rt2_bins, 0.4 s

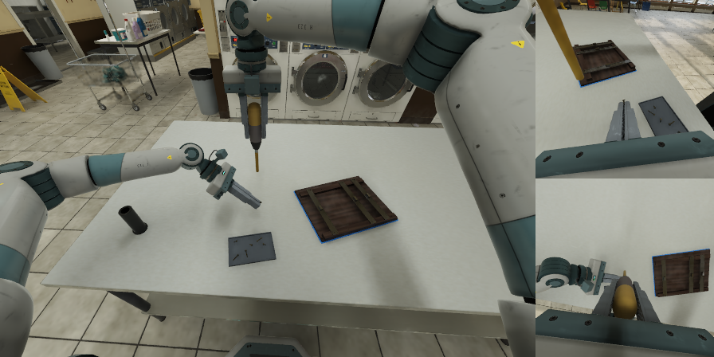R 622 67 320, -1 0 -100, 7 -100 0, 35. L 557 69 84, -14 -76 -64, -98 4 18, 2. Base. Camera 139 7 614, 72 4 -70, 5 -100 0

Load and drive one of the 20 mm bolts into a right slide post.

0 131 131 119 128 128 123 205 168 137 141 56 114 119 255 128 128 128
